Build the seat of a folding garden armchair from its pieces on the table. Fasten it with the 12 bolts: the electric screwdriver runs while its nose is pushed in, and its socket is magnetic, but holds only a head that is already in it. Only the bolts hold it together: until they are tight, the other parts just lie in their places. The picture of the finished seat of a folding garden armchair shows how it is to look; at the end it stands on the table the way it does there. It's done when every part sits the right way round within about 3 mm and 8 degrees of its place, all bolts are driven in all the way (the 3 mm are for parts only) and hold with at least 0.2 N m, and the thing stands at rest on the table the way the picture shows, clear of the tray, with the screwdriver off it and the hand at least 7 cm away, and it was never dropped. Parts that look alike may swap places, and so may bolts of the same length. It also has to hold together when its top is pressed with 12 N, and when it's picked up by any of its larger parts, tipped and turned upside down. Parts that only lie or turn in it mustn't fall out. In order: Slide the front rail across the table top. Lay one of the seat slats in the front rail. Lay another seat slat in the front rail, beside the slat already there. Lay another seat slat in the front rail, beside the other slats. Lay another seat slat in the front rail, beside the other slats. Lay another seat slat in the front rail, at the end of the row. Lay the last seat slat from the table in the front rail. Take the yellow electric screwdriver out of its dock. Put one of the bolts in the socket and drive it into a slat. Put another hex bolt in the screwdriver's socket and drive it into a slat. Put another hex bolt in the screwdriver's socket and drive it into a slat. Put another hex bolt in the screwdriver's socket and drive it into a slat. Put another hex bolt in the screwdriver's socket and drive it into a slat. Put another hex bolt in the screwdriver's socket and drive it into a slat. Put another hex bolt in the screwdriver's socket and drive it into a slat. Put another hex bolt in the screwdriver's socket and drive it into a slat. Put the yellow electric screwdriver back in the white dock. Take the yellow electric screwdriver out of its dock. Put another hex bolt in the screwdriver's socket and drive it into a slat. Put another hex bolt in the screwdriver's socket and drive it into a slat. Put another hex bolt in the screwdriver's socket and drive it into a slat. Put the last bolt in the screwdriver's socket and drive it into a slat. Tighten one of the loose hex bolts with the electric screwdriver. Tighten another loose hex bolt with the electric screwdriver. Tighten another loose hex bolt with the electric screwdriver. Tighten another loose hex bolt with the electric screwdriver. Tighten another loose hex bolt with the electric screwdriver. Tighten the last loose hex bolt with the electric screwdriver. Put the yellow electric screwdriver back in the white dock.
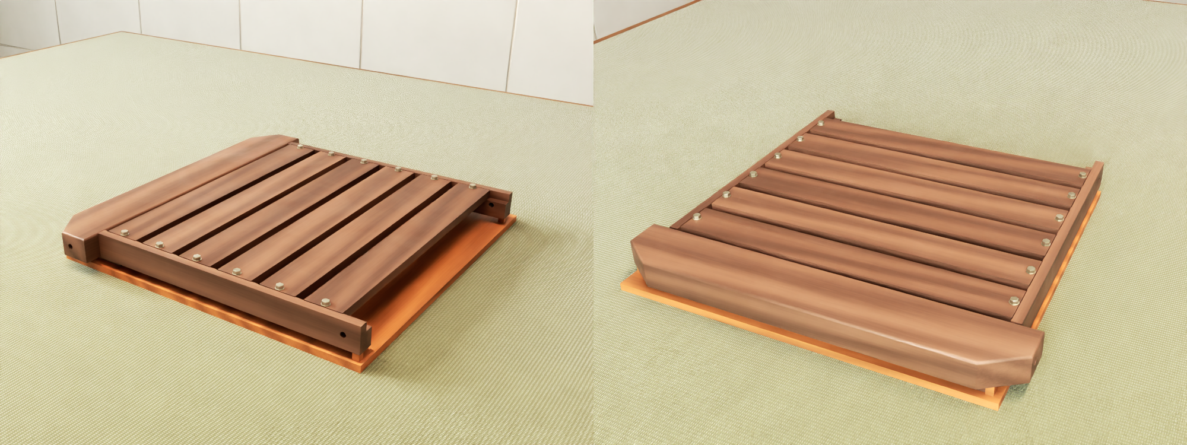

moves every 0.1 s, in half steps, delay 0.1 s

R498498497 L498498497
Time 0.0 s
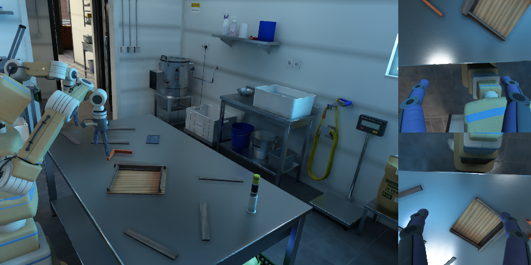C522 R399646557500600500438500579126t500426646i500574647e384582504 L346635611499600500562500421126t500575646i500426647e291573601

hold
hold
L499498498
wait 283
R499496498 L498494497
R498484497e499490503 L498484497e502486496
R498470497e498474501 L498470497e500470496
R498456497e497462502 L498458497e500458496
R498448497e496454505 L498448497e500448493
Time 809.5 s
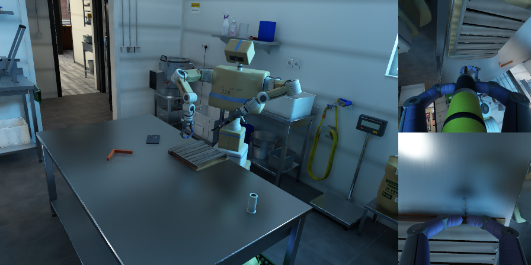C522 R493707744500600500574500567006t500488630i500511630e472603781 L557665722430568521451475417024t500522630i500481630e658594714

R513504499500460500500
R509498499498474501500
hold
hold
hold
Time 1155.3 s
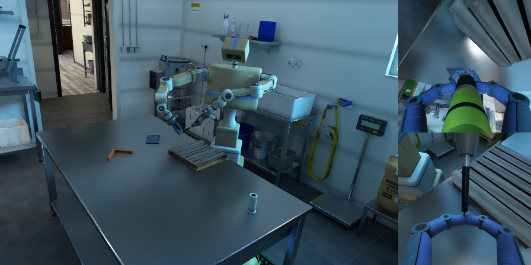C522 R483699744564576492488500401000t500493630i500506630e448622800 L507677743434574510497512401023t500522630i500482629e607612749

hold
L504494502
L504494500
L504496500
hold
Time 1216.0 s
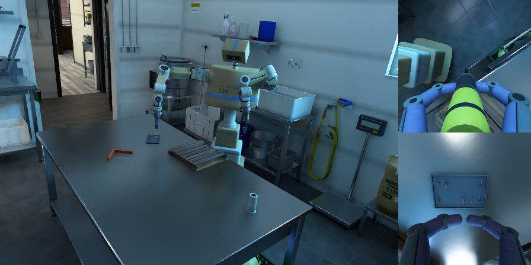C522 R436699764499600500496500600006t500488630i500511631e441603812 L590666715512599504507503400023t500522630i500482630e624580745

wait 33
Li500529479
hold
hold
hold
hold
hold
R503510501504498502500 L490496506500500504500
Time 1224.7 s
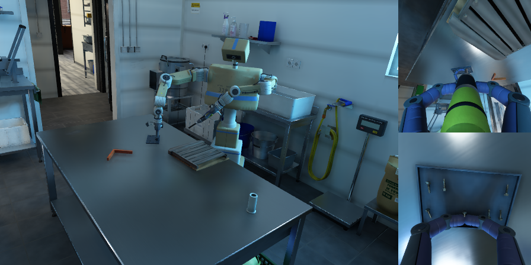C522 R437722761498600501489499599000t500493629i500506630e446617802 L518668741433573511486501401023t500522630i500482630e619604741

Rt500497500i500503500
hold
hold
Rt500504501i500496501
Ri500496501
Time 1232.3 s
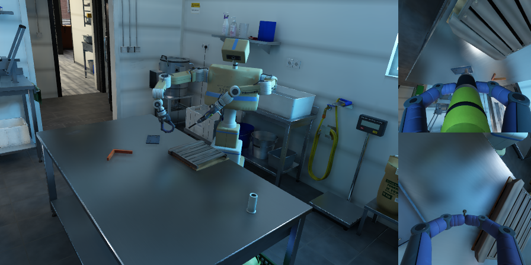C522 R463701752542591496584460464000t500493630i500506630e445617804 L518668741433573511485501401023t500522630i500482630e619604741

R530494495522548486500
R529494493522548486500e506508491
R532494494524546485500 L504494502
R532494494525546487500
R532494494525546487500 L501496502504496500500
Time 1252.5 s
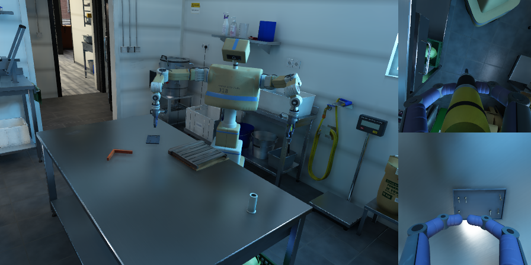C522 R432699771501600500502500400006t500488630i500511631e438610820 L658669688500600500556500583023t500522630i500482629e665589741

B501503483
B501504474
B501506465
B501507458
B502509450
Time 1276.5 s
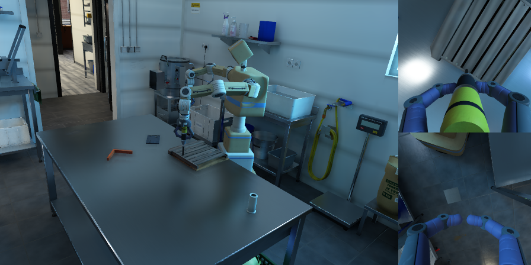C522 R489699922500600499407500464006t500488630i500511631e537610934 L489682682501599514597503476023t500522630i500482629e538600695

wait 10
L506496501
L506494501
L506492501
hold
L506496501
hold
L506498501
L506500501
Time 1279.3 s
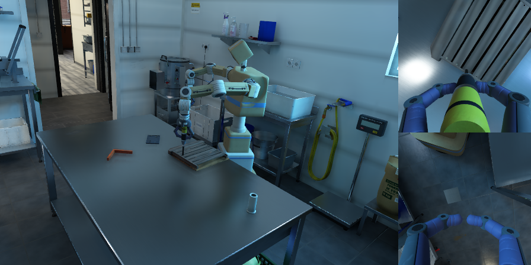C522 R489699922500600499407500464006t500488630i500511631e537610934 L489682682501599514597503476023t500522630i500482629e538600695

hold
L507496500
hold
L506496501
L504498502
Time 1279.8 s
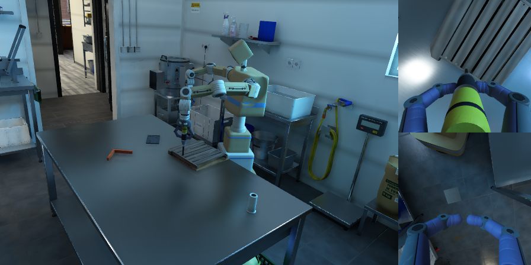C522 R489699922500600499407500464006t500488630i500511631e537610934 L489682682500599514597503476023t500522630i500482629e538600695

L505498504
L505498504
hold
hold
hold
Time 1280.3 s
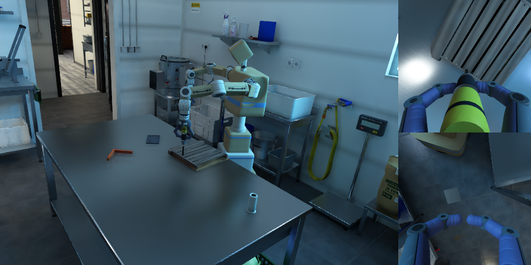C522 R489699922500600499407500464006t500488630i500511631e537610934 L489682682500599514597503476023t500522630i500482629e538600695

hold
hold
hold
hold
hold
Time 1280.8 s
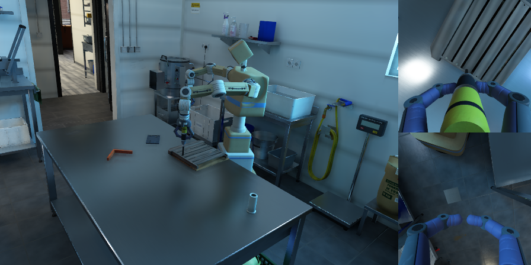C522 R489699922500600499407500464006t500488630i500511631e537610934 L489682682500599514597503476023t500522630i500482629e538601695

hold
hold
hold
hold
hold
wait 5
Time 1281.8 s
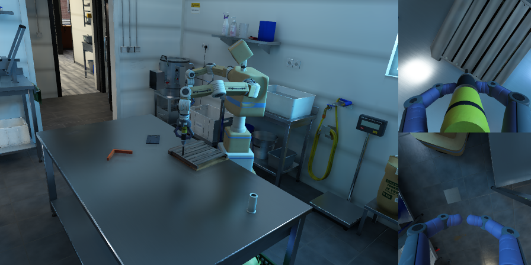C522 R489699922500600499407500464006t500488630i500511631e537610934 L489682682501599514597503476023t500522630i500482629e538601695

hold
hold
hold
hold
hold
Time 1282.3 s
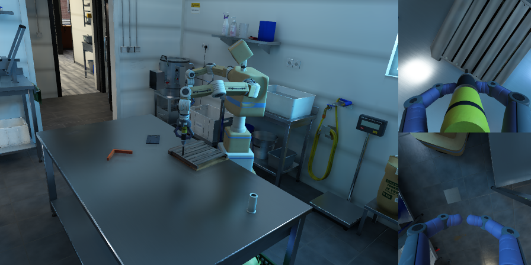C522 R489699922500600499407500464006t500488630i500511631e537610934 L489682682501599514597503476023t500522630i500482629e538601695

hold
hold
hold
hold
hold
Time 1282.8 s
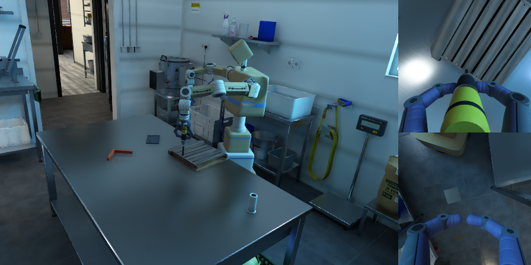C522 R489699922500600499407500464006t500488630i500511631e537610934 L489682682501599514597503476023t500522630i500482629e538601695

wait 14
L506500501
L506504501
L507506500
hold
hold
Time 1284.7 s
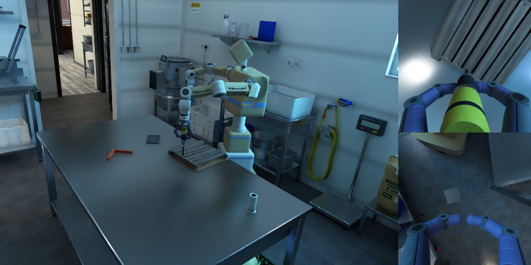C522 R489699922500600499407500464006t500488630i500511631e537610934 L489683682500599514597503476023t500522630i500482629e538601695

L504504500
hold
L506506501
hold
hold
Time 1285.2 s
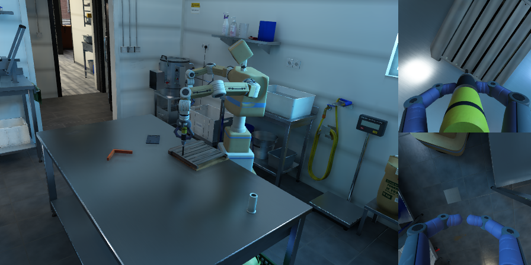C522 R489700922500600499407500464006t500488630i500511631e537610934 L489683682500599514597503476023t500522630i500482629e538601695

hold
hold
L506506498
hold
hold
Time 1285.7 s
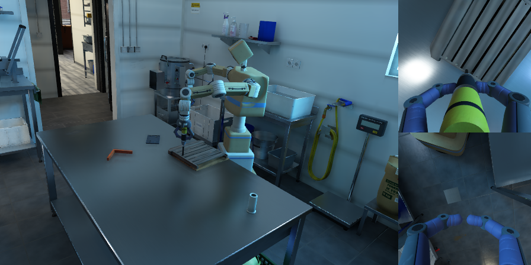C522 R489700922500600499407500464006t500488630i500511631e537610934 L489683682500599514597503476023t500522630i500482629e538601695

hold
hold
hold
L506506501
hold
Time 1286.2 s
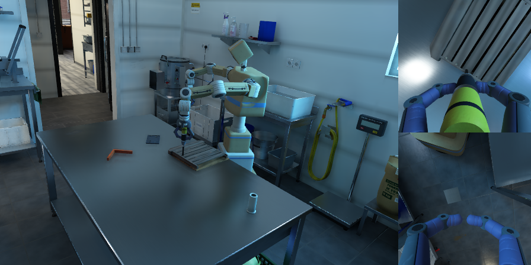C522 R489700922500600499407500464006t500488630i500511631e537610934 L489683682500599514597503476023t500522630i500482629e538601695

hold
hold
hold
hold
hold
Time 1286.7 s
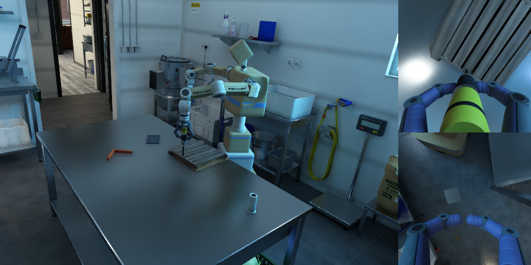C522 R489700922500600499407500464006t500488630i500511631e537610934 L489684682500599514597503476023t500522630i500482629e538601695

hold
L506506498
hold
hold
L506504501
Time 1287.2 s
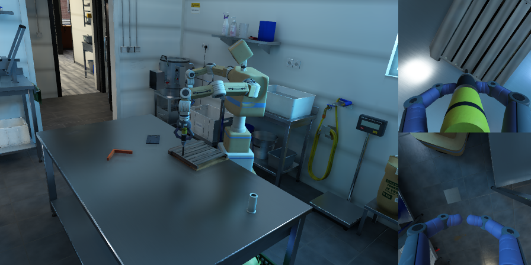C522 R489700922500600499407500464006t500488630i500511631e537610934 L489684682500599514597503476023t500522630i500482629e538602695

hold
hold
L504506500
hold
hold
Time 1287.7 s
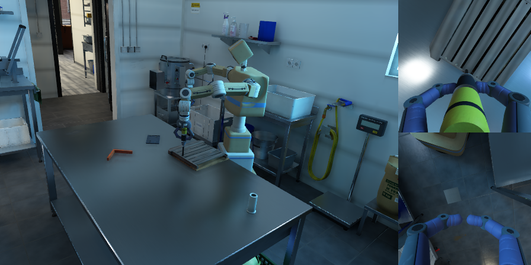C522 R489699922500600499407500464006t500488630i500511631e537610934 L489684682500599514597503477023t500522630i500482629e538602695

hold
hold
hold
L507506500
hold
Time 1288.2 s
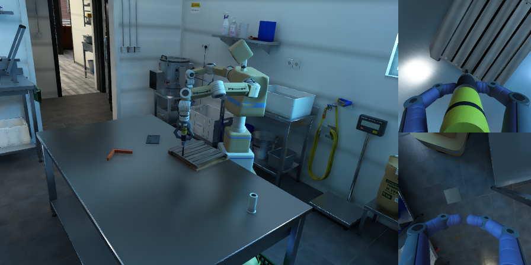C522 R489700922500600499407500464006t500488630i500511631e537610934 L489684682500599514597503476023t500522630i500482629e538602696

hold
L504504500
hold
hold
hold
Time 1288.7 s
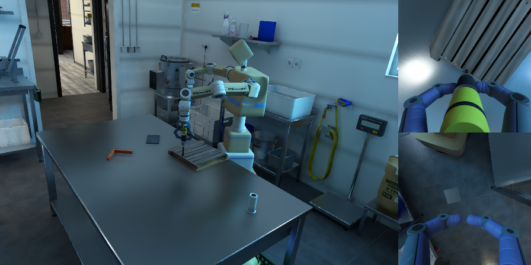C522 R489700922500600499407500464006t500488630i500511631e537610934 L489684682500599514597503476023t500522630i500482629e538602695

L506506501
hold
hold
hold
hold
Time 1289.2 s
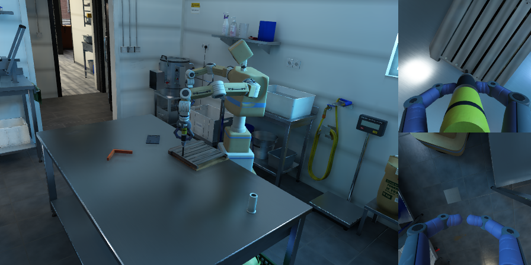C522 R489700922500600499407500464006t500488630i500511631e537610934 L489685682500599514597503477023t500522630i500482629e538602695

hold
hold
Le479534530
hold
hold
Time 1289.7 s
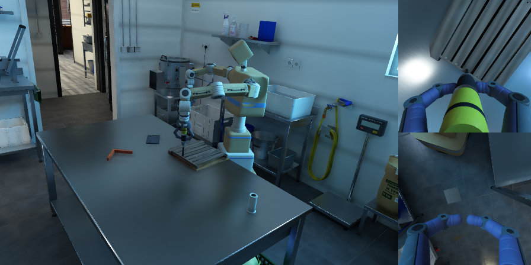C522 R490700922500600499407500464006t500488630i500511631e537610934 L489685682500599514597503477023t500522630i500482629e536604697

hold
L507504500
hold
hold
hold
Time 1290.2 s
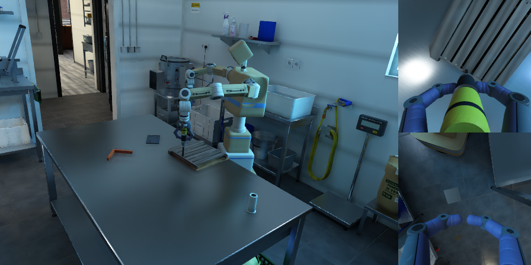C522 R489699922500600499407500464006t500488630i500511631e537610934 L489685682500599514597503477023t500522630i500482629e536606699

hold
hold
hold
hold
hold
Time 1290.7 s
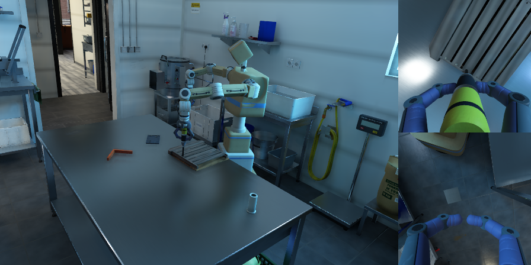C522 R489700922500600499407500464006t500488630i500511631e537610934 L489685682500599514597503477023t500522630i500482629e536606699

hold
hold
hold
hold
hold
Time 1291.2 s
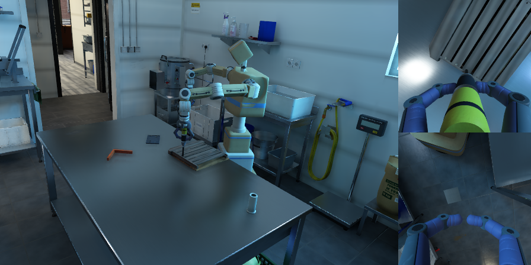C522 R489700922500600499407500464006t500488630i500511631e537610934 L489685682500599514597503477023t500522630i500482629e536606698

hold
hold
hold
hold
hold
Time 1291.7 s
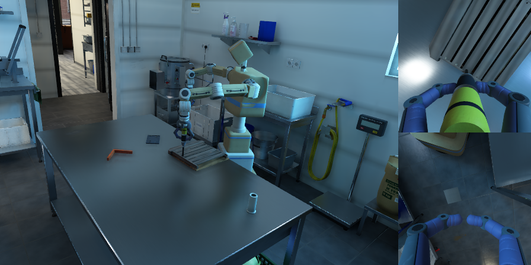C522 R489700922500600499407500464006t500488630i500511631e537610934 L489685682500599514597503477023t500522630i500482629e536606698

hold
hold
hold
hold
hold
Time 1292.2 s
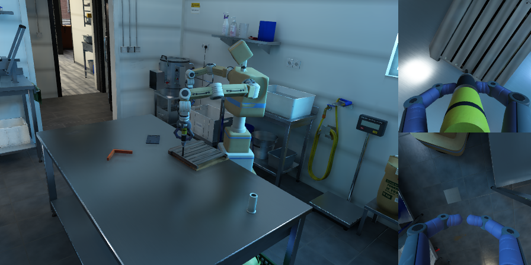C522 R489700922500600499407500464006t500488630i500511631e537610934 L489685682500599514597503477023t500522630i500482629e536606698

hold
hold
hold
hold
hold
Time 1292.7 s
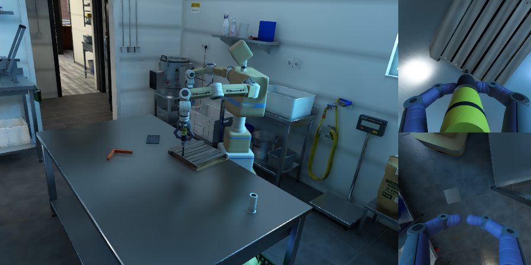C522 R489700922500600499407500464006t500488630i500511631e537610934 L489685682500599514597503477023t500522630i500482629e536606698

hold
hold
hold
hold
hold
